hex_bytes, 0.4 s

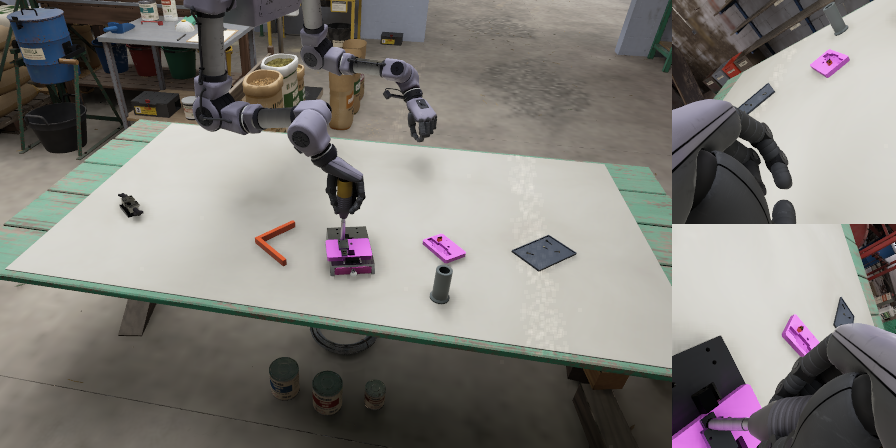R 30 673 1021, 1 94 -35, 91 14 38, 18, tips 15 29 125, 22 63 126, 5 61 125, -12 55 122, -30 57 109. L 284 707 1480, 7 98 -16, -41 18 89, 1, tips 15 -35 108, 22 -58 109, 5 -44 74, -11 -40 66, -27 -37 59. Base. Camera 827, 1 58 82, 100 -1 0

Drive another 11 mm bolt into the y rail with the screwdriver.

81F808834800800800F7D7FC80C800800800800800800800800800800800800800800800800800800800FD1800800800800800800800800800800800800800800800800800800
